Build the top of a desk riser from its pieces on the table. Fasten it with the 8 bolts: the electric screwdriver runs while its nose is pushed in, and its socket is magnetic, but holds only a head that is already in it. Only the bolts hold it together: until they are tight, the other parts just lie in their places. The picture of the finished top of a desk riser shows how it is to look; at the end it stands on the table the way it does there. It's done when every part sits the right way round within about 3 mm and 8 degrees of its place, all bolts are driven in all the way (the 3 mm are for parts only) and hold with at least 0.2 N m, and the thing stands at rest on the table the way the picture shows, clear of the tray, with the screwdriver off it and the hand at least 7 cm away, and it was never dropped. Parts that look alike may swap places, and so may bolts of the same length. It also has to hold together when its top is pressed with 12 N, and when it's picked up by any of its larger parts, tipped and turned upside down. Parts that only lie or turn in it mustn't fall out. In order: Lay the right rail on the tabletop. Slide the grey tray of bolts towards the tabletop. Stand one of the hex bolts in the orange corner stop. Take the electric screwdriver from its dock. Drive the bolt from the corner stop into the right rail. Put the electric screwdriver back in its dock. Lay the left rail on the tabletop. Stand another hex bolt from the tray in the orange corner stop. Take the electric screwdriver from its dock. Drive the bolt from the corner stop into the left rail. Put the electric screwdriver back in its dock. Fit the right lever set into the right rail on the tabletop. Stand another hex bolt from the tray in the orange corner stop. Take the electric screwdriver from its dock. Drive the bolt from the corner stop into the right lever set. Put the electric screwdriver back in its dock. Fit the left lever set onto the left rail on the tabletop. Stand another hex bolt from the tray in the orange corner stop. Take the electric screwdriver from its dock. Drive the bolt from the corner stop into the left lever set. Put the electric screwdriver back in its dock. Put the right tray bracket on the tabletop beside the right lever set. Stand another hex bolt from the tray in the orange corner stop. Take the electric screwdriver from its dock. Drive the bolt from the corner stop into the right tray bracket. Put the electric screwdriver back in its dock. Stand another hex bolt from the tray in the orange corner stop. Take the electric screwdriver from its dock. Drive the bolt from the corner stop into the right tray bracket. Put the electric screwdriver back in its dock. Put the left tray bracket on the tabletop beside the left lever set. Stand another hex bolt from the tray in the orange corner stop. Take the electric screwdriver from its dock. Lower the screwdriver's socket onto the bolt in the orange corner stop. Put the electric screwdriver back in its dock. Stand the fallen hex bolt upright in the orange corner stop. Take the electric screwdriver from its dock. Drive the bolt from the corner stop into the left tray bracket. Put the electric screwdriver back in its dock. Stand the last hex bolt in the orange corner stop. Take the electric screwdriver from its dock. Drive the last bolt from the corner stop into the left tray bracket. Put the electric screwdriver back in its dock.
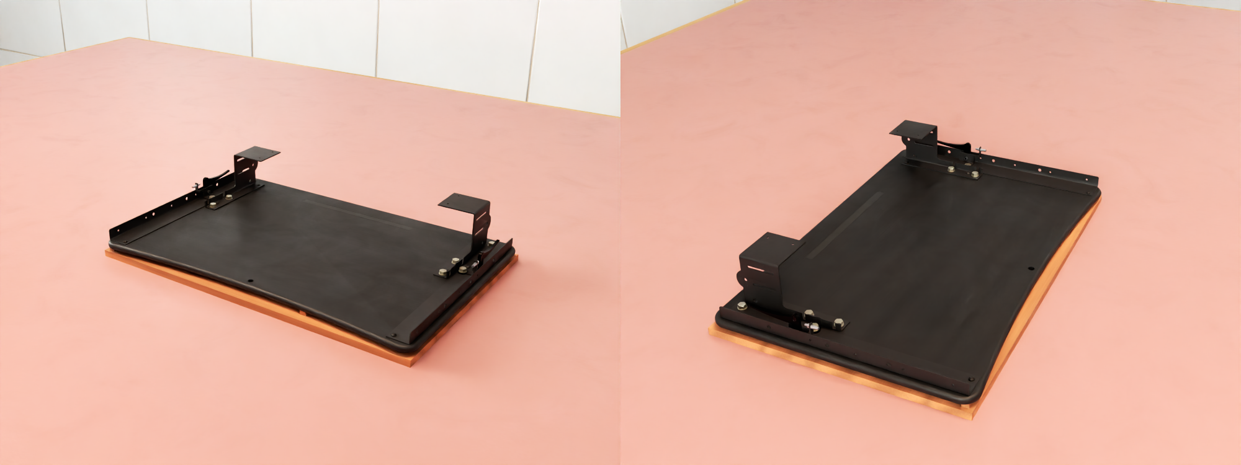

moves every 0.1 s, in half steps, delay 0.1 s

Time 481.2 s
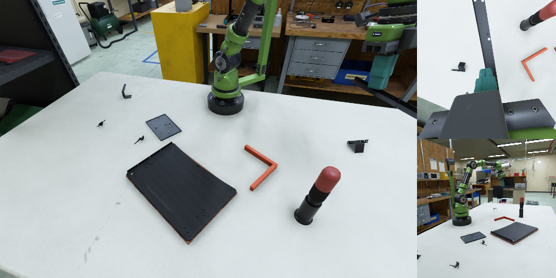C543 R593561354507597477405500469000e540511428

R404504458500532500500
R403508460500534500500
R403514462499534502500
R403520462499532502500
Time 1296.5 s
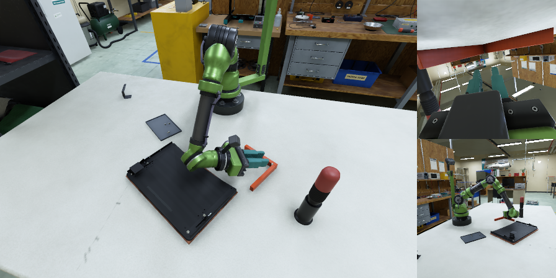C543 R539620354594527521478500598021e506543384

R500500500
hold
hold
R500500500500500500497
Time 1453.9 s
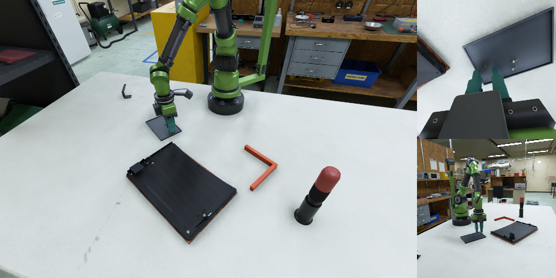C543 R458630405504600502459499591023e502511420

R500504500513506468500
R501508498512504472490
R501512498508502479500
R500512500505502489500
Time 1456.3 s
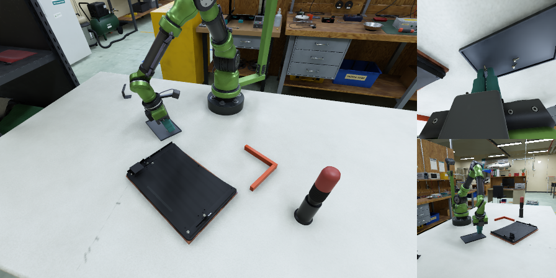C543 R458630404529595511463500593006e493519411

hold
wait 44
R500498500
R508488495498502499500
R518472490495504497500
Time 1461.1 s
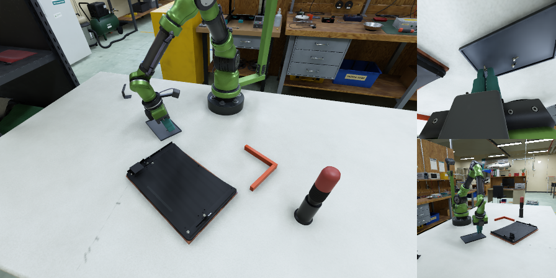C543 R458630404529595511463500593006e493518411

R540466473490508494500
R566468453483512490500
R581472444479516485500
R586476443481518481500
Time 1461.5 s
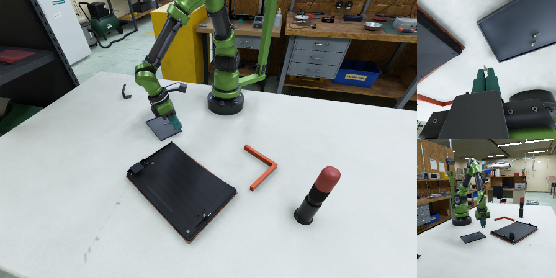C543 R469623397535594500471511595006e498513417

R590478440484516476500
R592480441484514472500
R592484441489514468500
R592488441494512464500
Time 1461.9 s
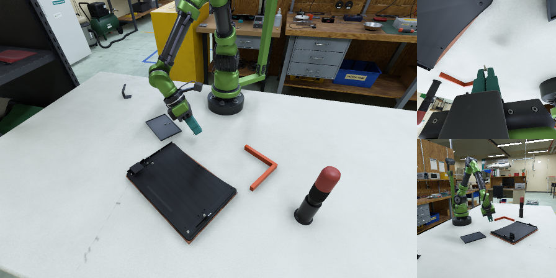C543 R489618384550585484486527595006e503510422

R594492442498510461500
R594496442503508460500
R593498444510504457500
R593498447515500455500
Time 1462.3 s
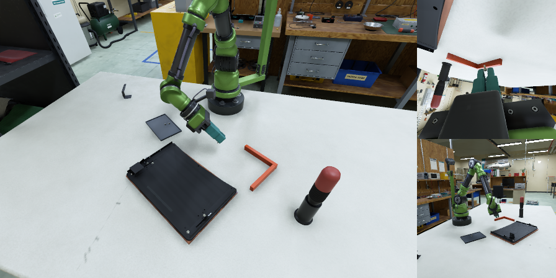C543 R510617371572567480501527596006e503514415

R594502449520498456500
R592506453522498457500
R582506458522496460500
R568508464521496466500
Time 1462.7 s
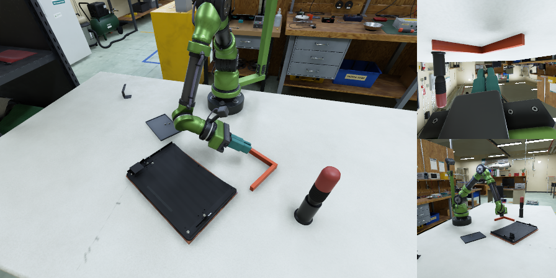C543 R530617361590543490506511599006e502524400

R549514474516496474500
R531518484509498485500
R514514492504500493500
hold
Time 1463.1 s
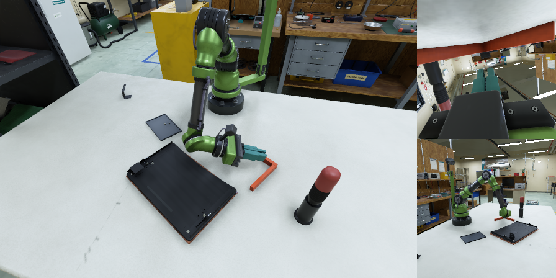C543 R540620356596528497504500600006e501534391

hold
hold
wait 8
R504502500
R519508500
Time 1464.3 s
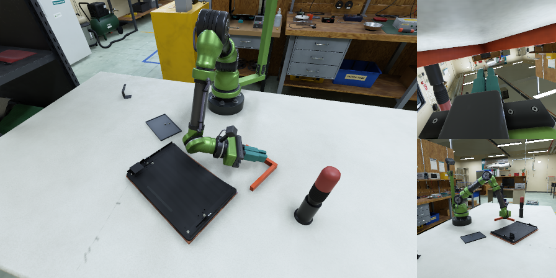C543 R540620356596528496504500600006e501535390

R534514502
R537518501
R531518500
R519518500498500499500
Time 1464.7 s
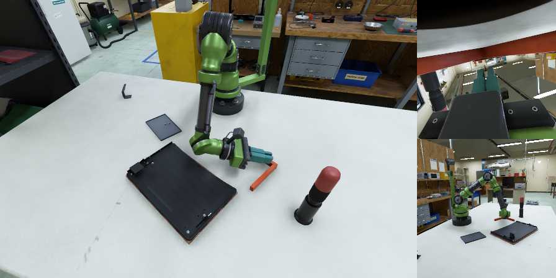C543 R546623356596527496504500600006e504537389

R509518501
R502514501500500500500
R498508499
hold
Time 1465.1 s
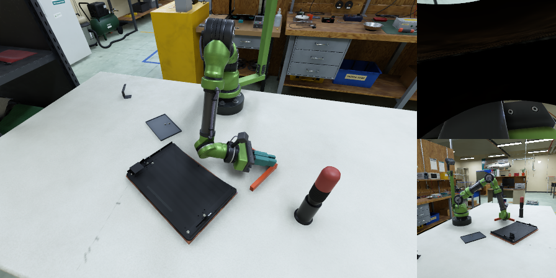C543 R549626356596527496504500600006e505539387

hold
hold
hold
Re489500503
hold
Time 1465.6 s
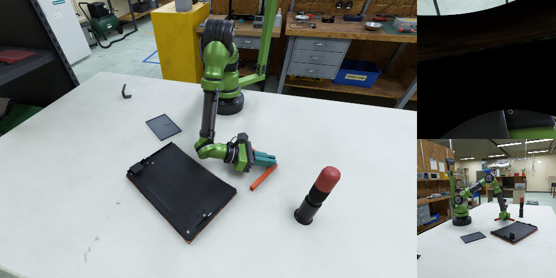C543 R549626356596527497504500600006e504540387

R500500500
R500498500
R502498501
R504498500
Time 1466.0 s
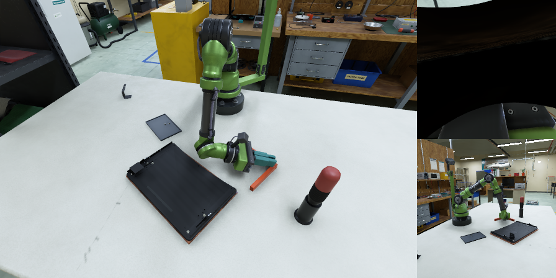C543 R549626356596527496504500600006e503539387

R507498500
R507500500
R506502501
hold
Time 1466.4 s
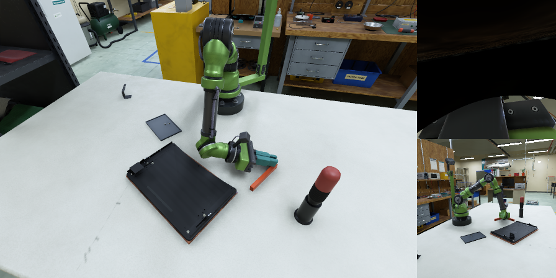C543 R550626356596527496504500600006e504539387

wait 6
R502502501
hold
R502504501500500500508
hold
hold
hold
R500496500
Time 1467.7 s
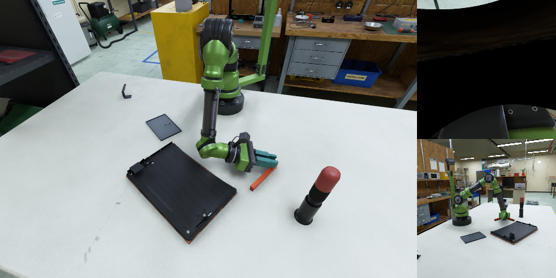C543 R550626356596527496504500600014e504539387

R497488501
R488484500500500500504
R474484501
R464484502500500500503
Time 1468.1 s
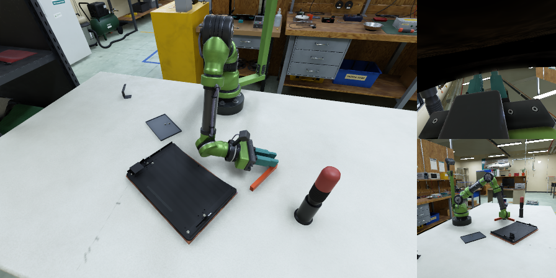C543 R549624356596527496504500600018e504537388

R461484502
R467486501
R474490501
R484494500
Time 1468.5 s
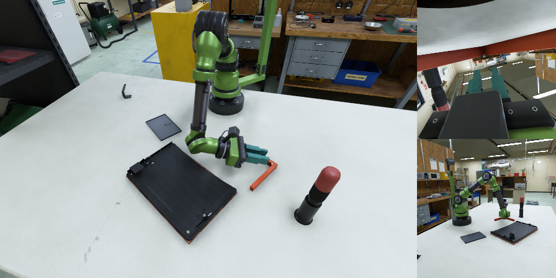C543 R541621356596527496504500600021e500535390

hold
R500500500500500500505
hold
R500500500
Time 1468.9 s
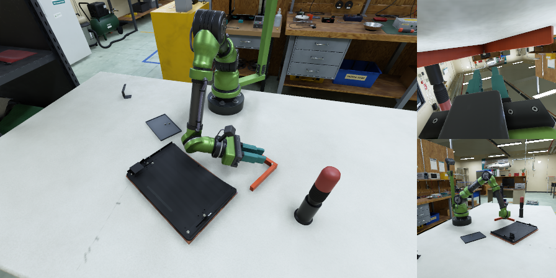C543 R539620356596527496504500600021e499535391

R500500500500500500497
hold
hold
hold
hold
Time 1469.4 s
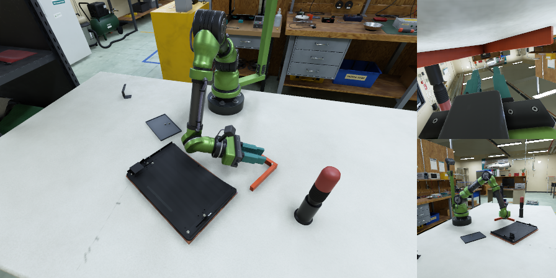C543 R539620356596527496504500600024e499535391

Re486500503
hold
hold
hold
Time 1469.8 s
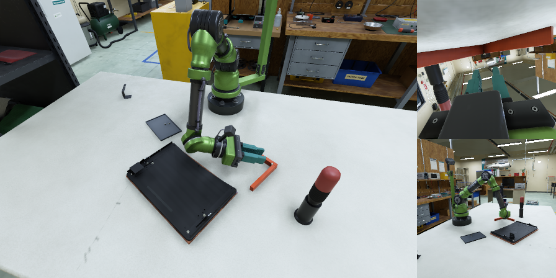C543 R539620356596527496504500600024e497535391

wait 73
R502492497497498501505
R503474490491496506500
R509454482481492516507
R513436471468488525500
R518426462459484533506
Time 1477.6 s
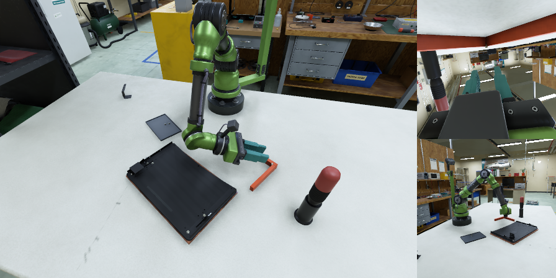C543 R540615354594533497500508600031e500530395

R522426457457480537500
R520430456457478537508
R520434456457476537500
R520442456458474538508
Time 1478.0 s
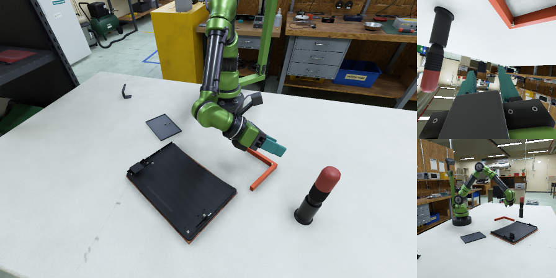C543 R544599345583556496480537591045e510518406

R517448457460472539500
R516454458463470538506
R518458459464468539500
R520462459467466539508
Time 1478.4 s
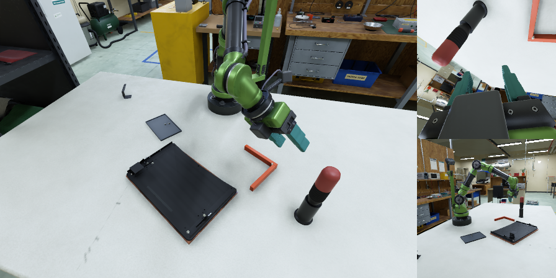C543 R548587335565576492449551569059e516514412

R520466459470464538500
R520472459472462539504
R520478459475460541500
R519484458477460542500
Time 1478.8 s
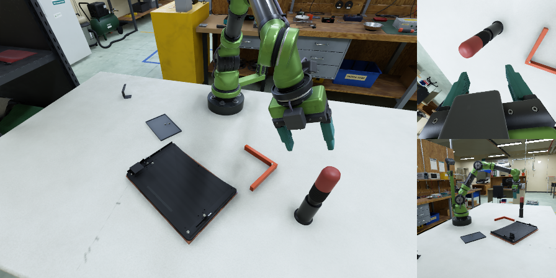C543 R553579326542590487419544538070e522515410

R520490456480460541500
R520494456482460541500
R518498459483462539500
R515506467486468534500
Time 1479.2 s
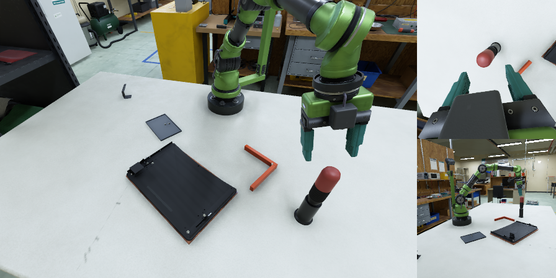C543 R557577317517597482402518504070e530521403

R511518478491480523500
R506522490497490510500
hold
hold
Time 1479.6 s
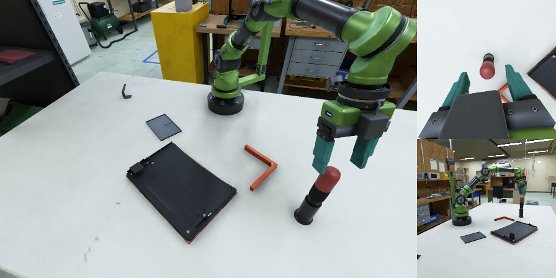C543 R560580312503597477401500487070e536526400

R500500500
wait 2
R500500500499500502500
hold
R500500500500500500500
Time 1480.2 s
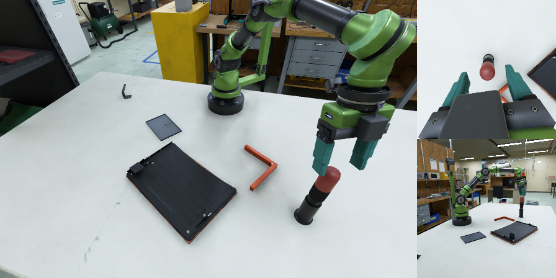C543 R560580311503597476401500486070e536526400

hold
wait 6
R500502500500500500491
R499518502
R501538503500500500484
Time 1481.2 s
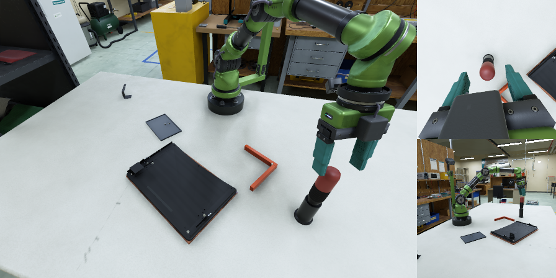C543 R560581311503597476401500487068e536526400

R502554501
R502562501
R500558500
R500550500500502500495
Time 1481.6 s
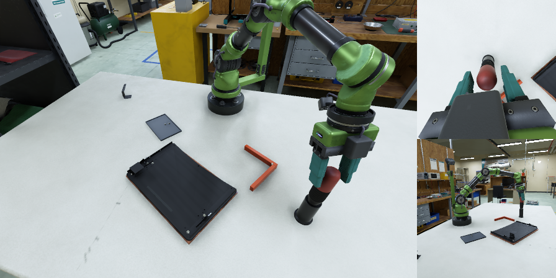C543 R560593312503597477401500487054e536526400

R499538502
R500524500500500500496
R500512500
R500504500500500500460
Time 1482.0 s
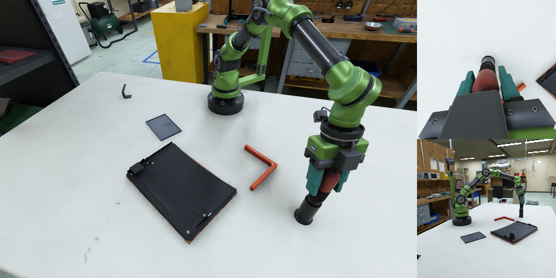C543 R560600312503597477401500487046e537528399

R500500500500500500460
R500498500500500500490
R500496500500500500490
R500490500498500499490
R500474500
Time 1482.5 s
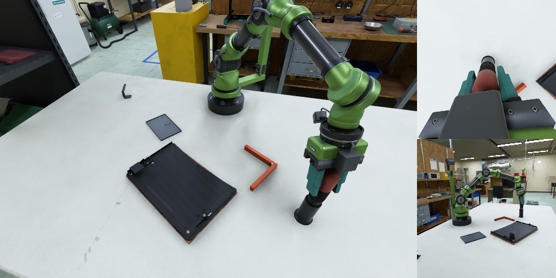C543 R560600312503597477401500487041e537528398

R500456500
R498440499
R500430500
R500430500
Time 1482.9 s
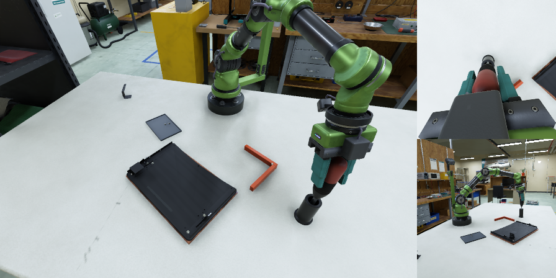C543 R560590312503597476401500487041e536526400

R502436501
R500450500
R501466498
R498482499
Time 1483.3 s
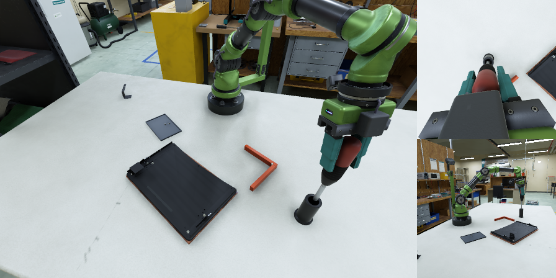C543 R560578312503597476401500487041e536525401

R500492500
R500496500
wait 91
R499498502
R498492515502494501500
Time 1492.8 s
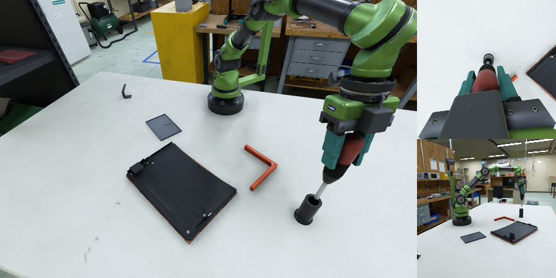C543 R560576312503597476401500487041e536525400

R494486534502486501500
R485492559500476500500
R479502581502466501500
R476512593502462501500
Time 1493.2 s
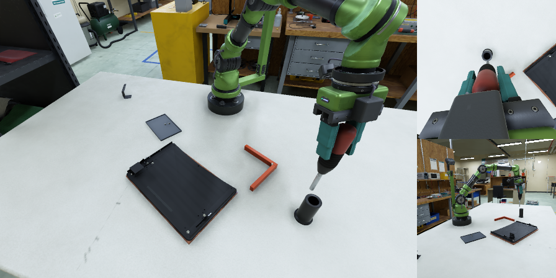C543 R558575319505597477403500477041e533519407

R473518594502462501500
R473524591502464501500
R475526588502464501500
R480526579500468500500
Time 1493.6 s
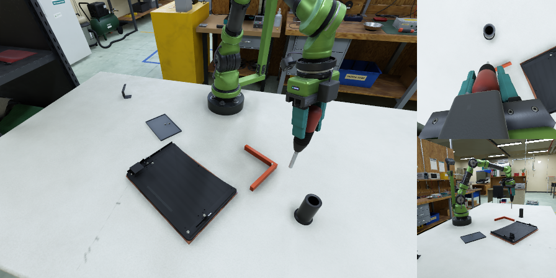C543 R552579339511597479413499450041e524508425

R485524563500474500500
R488524542502482501500
R494522522502490501500
R499512509
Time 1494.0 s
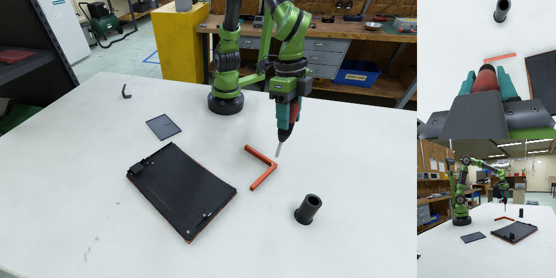C543 R549586353515597482425499434041e521505435

R501502503
hold
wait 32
R499504502
R499520502501498498500
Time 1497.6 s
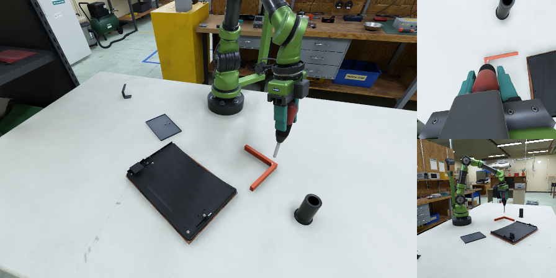C543 R548587355515597482426499433041e520505435

R499532502
R497532501
R499524502
R500510500
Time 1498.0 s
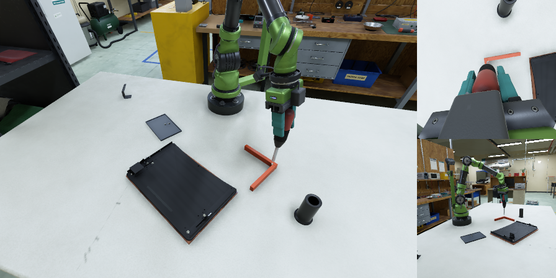C543 R548593355516597483427500432041e521505433

hold
hold
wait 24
R502500501
R502502501
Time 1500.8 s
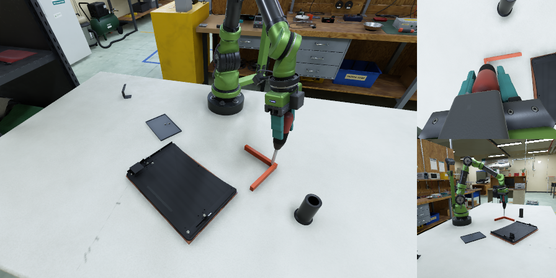C543 R548595355516597483427500432041e521506432

R500504500
R500504500
R499504502
hold
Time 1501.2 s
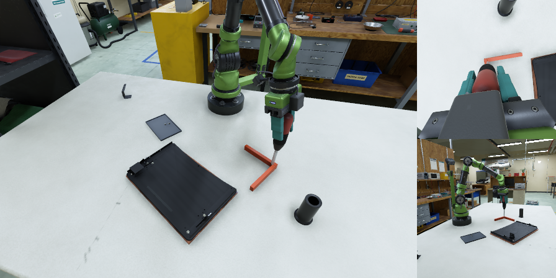C543 R548596355516597483427500432041e521506432

hold
R500502500500500500500
hold
hold
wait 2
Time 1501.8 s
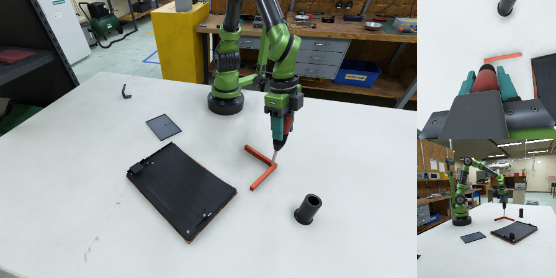C543 R548596355516597483427500432041e521506432

hold
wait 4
R503502499
R503502499500504500500
R503502499500516500500
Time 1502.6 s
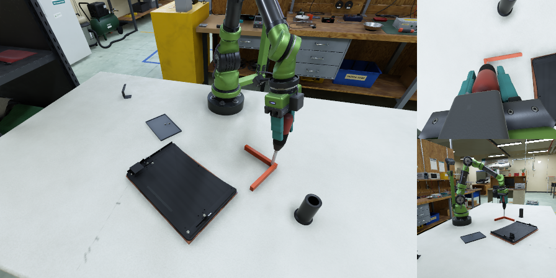C543 R548596355515597483426499432041e521506432

R502502501500526500500
R500502500498532499500
R500502500499532497500
R501502498501530498500
